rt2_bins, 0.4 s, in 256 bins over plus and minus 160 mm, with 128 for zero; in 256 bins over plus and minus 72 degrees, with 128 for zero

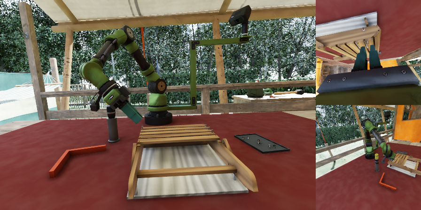R 369 -57 120, -4 65 -76, -100 -6 0, 12. Camera 864 39 243, -99 -4 -16, -4 100 -5

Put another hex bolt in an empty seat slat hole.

0 124 169 142 114 127 139 222
